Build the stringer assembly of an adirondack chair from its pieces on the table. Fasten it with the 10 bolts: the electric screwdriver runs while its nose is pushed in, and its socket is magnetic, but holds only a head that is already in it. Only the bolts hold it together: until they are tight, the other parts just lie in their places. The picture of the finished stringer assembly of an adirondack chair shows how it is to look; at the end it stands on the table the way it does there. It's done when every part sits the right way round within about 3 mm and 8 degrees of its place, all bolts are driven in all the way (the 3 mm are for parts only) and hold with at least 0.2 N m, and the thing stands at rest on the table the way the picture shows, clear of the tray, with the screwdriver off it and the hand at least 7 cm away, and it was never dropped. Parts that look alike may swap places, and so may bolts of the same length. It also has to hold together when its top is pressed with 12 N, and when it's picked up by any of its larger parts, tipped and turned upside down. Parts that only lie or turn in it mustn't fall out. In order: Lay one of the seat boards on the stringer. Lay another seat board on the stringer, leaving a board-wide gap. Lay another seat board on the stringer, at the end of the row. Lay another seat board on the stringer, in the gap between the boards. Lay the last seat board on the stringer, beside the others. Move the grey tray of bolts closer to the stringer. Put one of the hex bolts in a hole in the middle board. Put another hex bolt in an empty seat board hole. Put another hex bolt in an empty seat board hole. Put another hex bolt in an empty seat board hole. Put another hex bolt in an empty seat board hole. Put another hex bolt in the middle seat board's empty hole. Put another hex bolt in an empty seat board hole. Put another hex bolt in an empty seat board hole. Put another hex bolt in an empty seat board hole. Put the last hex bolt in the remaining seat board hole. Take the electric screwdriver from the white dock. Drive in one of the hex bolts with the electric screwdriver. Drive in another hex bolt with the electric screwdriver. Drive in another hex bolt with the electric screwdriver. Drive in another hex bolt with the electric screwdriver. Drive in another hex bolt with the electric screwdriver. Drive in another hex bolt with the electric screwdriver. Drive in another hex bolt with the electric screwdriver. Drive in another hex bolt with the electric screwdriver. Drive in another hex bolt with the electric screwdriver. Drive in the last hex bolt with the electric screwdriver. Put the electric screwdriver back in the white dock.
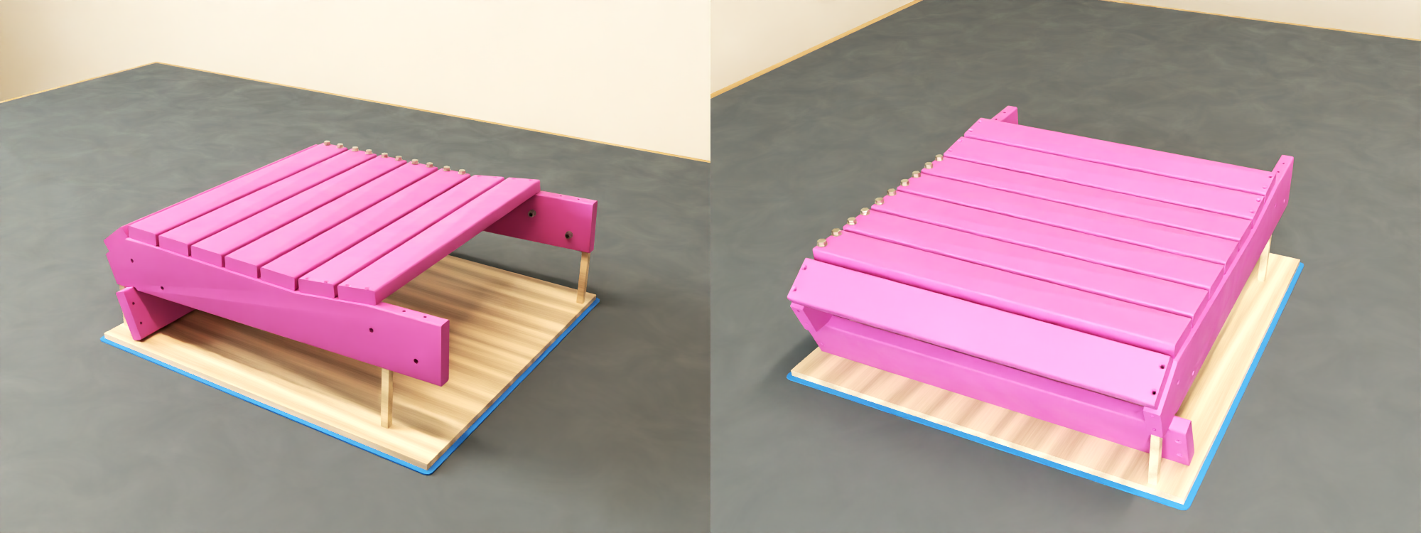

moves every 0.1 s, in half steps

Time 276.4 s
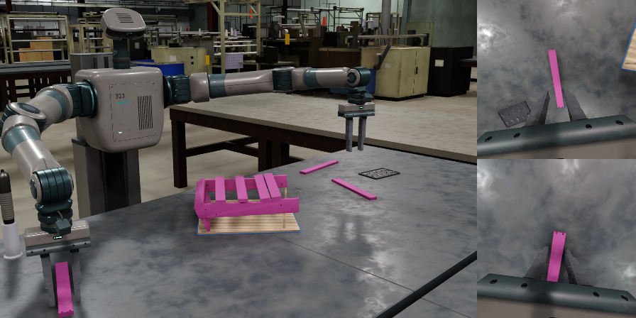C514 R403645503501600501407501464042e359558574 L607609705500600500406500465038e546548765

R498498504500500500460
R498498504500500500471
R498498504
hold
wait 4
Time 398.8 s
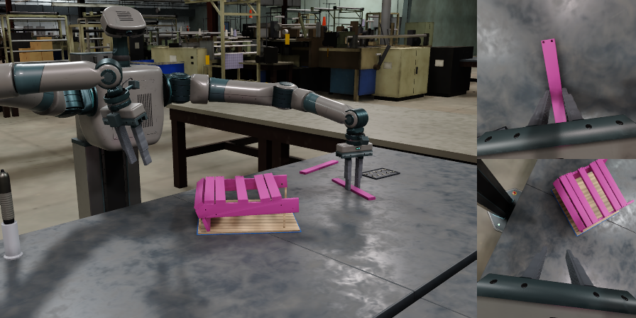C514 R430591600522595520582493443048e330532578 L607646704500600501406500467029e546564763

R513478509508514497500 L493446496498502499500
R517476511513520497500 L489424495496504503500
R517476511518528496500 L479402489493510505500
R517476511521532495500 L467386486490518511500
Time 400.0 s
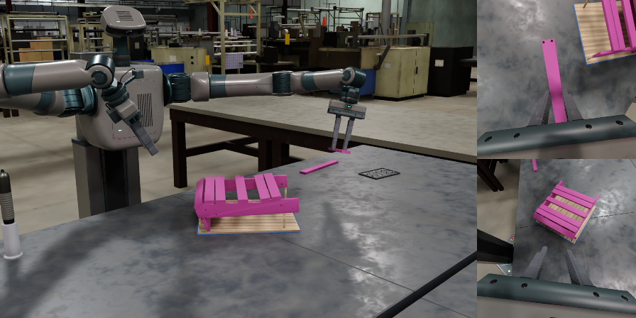C514 R438582604540584537545517412048e326534578 L589606696479596480402479506029e546552772

R512486508533536501500 L426440474468538515500
R511486510535536502500 L426442474466538514500
R513486509535534502500 L425444471464536513500
R513486509537534503500 L424446468464536513500e498506517
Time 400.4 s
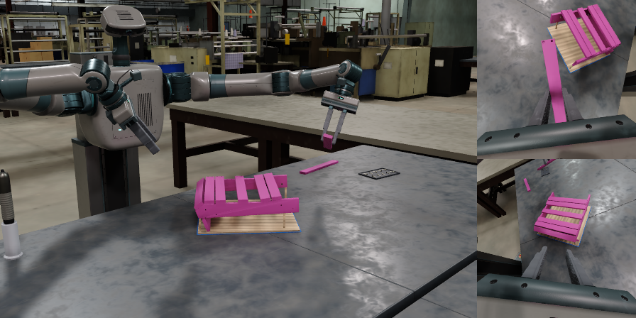C514 R440580605546577543527534410048e323536578 L578597692467589469408476530029e545553776

R513486509537534503500 L422448467462534512500
R511486510537532503500 L421450467461534511500
R511486510538532504500 L421452467460534509500
R511486510538530504500 L419452466458532508500
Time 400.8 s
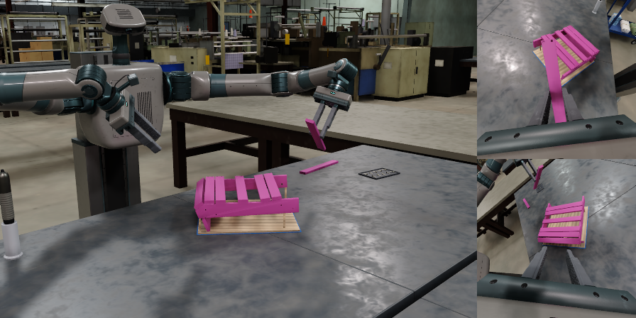C514 R442579606553569549511551415048e321537578 L566590686456580459416479550029e545554780

R512484511539530506500 L416454466458530508500
R512486511539528506500 L416458466456530507500
R512486511541528507500 L414460466456528507500e495520518
R512488511541528507500 L417460465455528504500
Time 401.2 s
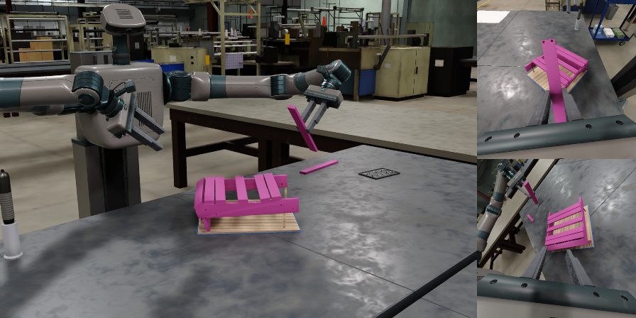C514 R444577608558561554497568427048e320540579 L554584681446568451426490567029e544558783

R512488511541526507500 L415458464453526503500
R514488512543524508500 L415460464453524503500
R516486513543524508500 L411460464452522502500
R516488513543522508500 L407460462452520502500e495526513
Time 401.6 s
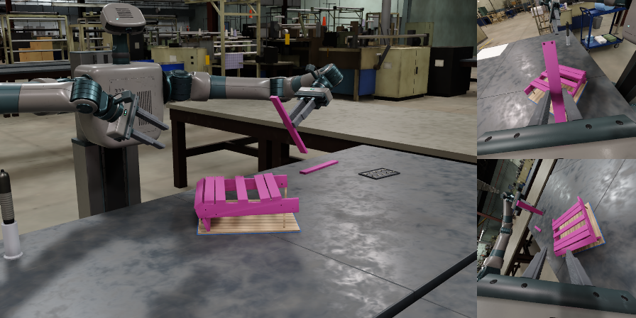C514 R446575609563551558484582445048e319542579 L541578675438555443436506576029e543561786

R517488511543522508500 L404460460450520502500
R516490513545520509500 L400460458450518502500
R516488513545518509500 L399462456450516502500
R518490514546518510500e508514497 L399464456451514500500e497534496
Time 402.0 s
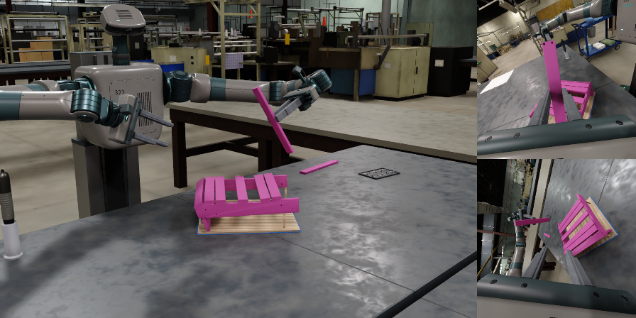C514 R449574611568540562475591468048e319545578 L527573668432539438444527578029e542565788

R518488514546516512500 L397464455451512500500
R519490516546516512500 L392460457451512500500
R519488516546514512500 L385458453451510500500e500540478
R520490517546514512500 L379460450453508499500e500552464
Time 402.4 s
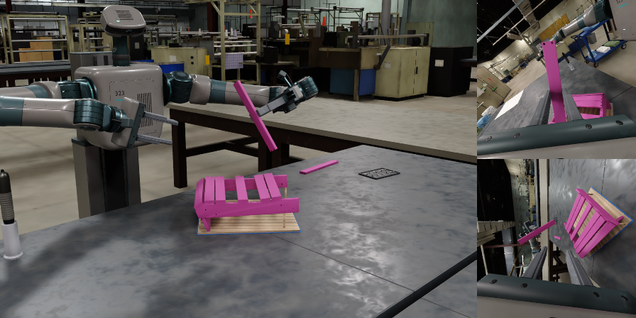C514 R452572613571529564467594493048e320547578 L511567661428523434449547572029e542571786

R522490518546512512500 L375460446456506498500
R524492519547510513500 L371460444458504499500
R527492522548508511500 L371462444462502499500
R529490523548508511500 L374464448467502499500
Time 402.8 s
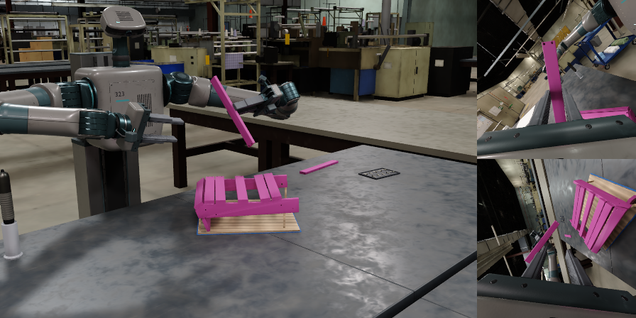C514 R456571616573518566461590518048e322551577 L492562652426509433451562561029e542579779

R531488527547508513500 L383468452473502500500
R534488531546506512500 L392470457479502501500
R537490532541504512500 L406476464487500500500e503508437
R540492536538502510500 L422478472491500500500
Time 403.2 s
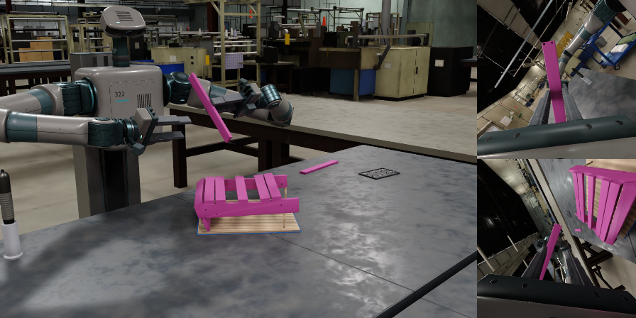C514 R461570620574507567456580540048e326556576 L475557644426501433452569554029e542584768

R544492538529502508500 L439484478
R542494541524502505500 L457486483
R537494537 L471490490
R528496528
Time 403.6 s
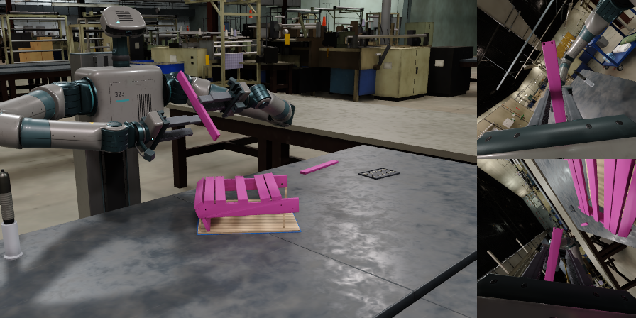C514 R468569625575500567454572552048e333559575 L467555641426500433452570552029e543582763

R518496518504500500500
R509498509502500501500
R502498505 L499498502
hold
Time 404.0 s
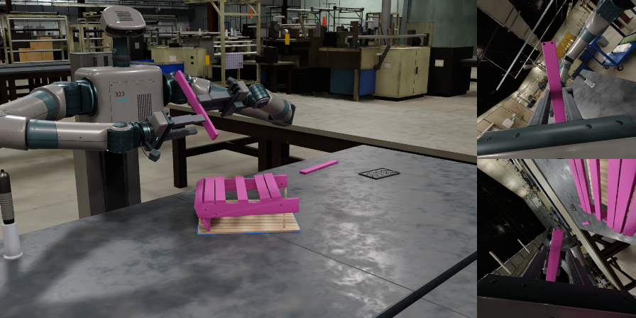C514 R470569627575499567453571553048e336560574 L466555641426500433452571552029e543582762

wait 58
R501498503
R512500504500496500500
R521500508500494500494e536492496
R527500514
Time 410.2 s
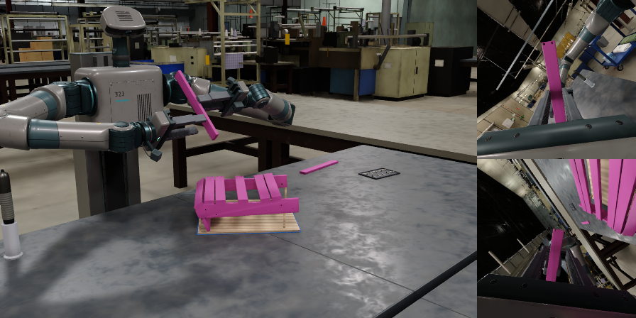C514 R471569628574499568453571552042e338560574 L466555641426500433452571552029e543582762

R525498517
R519498521
R512498515
hold
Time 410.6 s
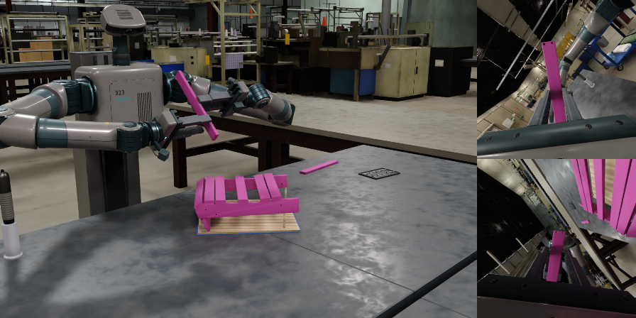C514 R475569630573499569452571552042e342559574 L467555641426500433452570552029e543582762

R504498506
hold
R498498504500500500460
R498498504500500500460
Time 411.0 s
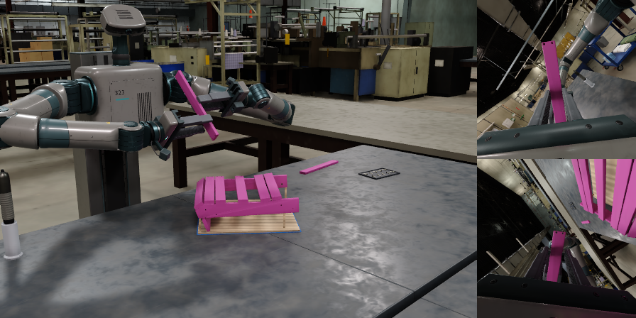C514 R476569631573499568452571552037e343559574 L467555641426500433452570552029e543581762

R497498501500500500463
hold
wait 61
L499498502500500500519
hold
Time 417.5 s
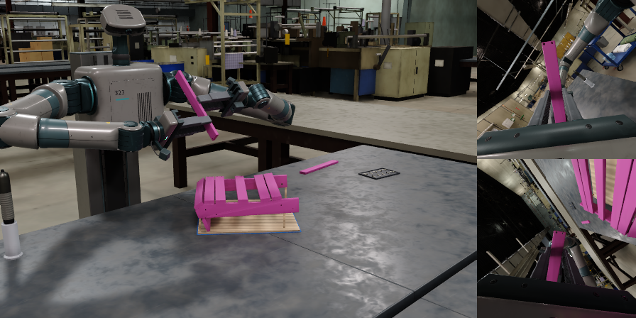C514 R476569631573499568452571552029e342559574 L466555641426500433452570552029e543582762

hold
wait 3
L500498504
L508498511
L520500523
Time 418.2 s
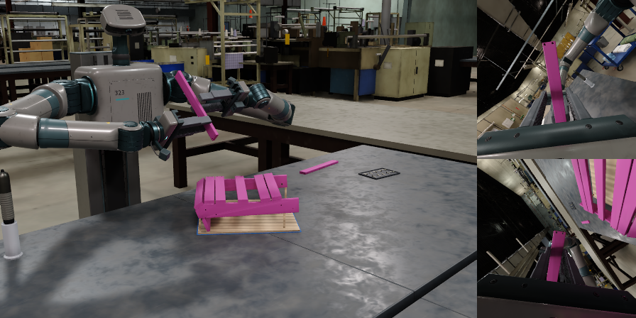C514 R475569630573499568452571552029e342559574 L467555641426500433452570553048e543582763

L538500540
L556500558e494508569
R492498498496500500500 L577500573
R488498494490500497500 L590500584503500499500e488510595
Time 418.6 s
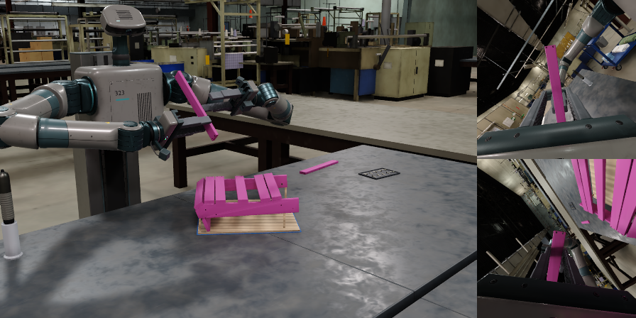C514 R475569630573500568452571551029e342559574 L476555650426500433452570552048e542583772

R484500492480498495500 L602504592505500498500
R485504495473498491500 L605506598508500497500e477512594
R488506496463498488500 L608508602509500496500
R493510501457496487500 L604510604512500495500e475502584
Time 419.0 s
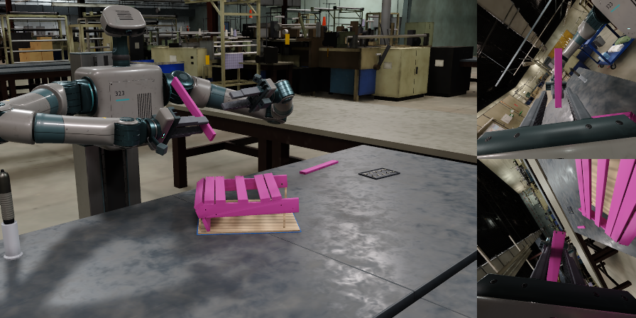C514 R473570629572506569455580540029e340556574 L492556664427504432453569555048e539584788

R496510503454496485500 L604514604514500494500
R499510506451494486500 L604516604519500494500
R501510507451492486500 L604520609522500493500
R503510508449490485500 L602522612524500492500
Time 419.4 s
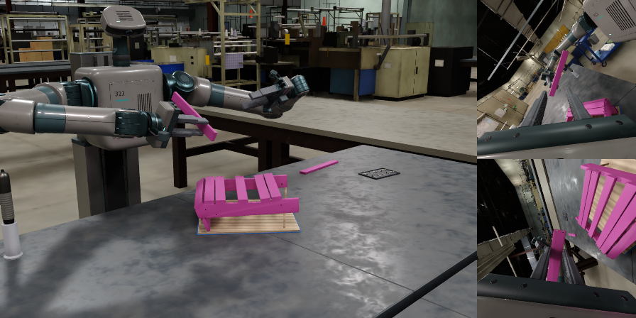C514 R473572630571519568461591516029e341550574 L509559680427512433454565561048e535580801

R502512510451488486500 L598524612528500489500
R503512513451488486500 L595528609530498489500
R503512513451486486500 L593532605533498488500e486444545
R504510513451484486500 L593536605536496487500
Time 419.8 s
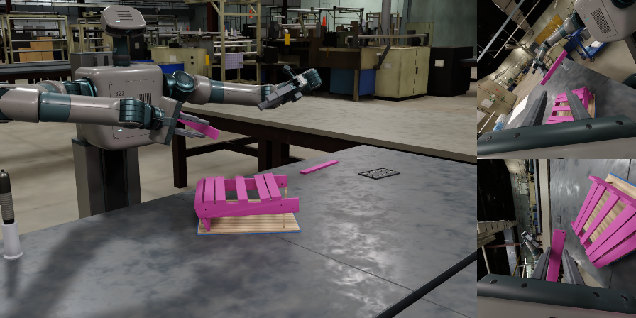C514 R474574632569531566468594489029e344543574 L524564697429526435457557570048e532571811

R504510513451482486500 L593538605539494486500
R506510514453482487500 L592542602541492485500
R507510513453480487500 L590544602542492483500
R507510513453480487500 L584544599545490482500
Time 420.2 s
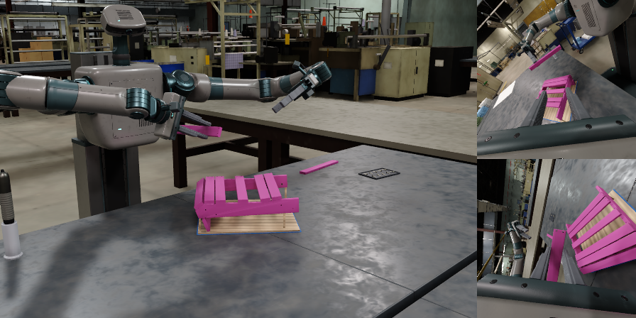C514 R476576634565543563477590462029e348535575 L538570712434544439458545579048e530564816

R507514513453478487500 L581544597546488481500
R507514513454478488500 L577546595547486479500
R506514514454476488500 L574550593547486479500
R506514514456474489500 L572554592547484479500
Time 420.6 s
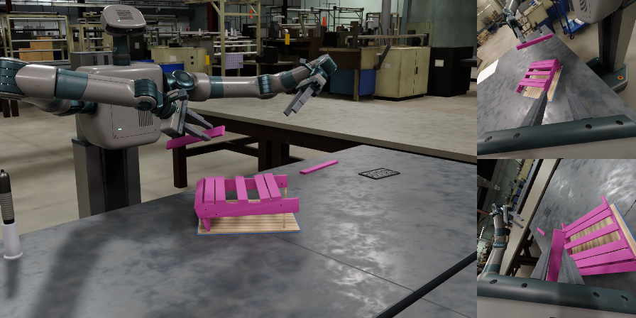C514 R477578636561554559489579439029e354528576 L550577727443564448456531584048e530561818

R508514515455472491500 L568558591545482478500
R508514515457472492500e547456517 L567560590546482476500
R508514515457470492500 L564558591544480475500
R508514515457470492500 L561558592545480473500
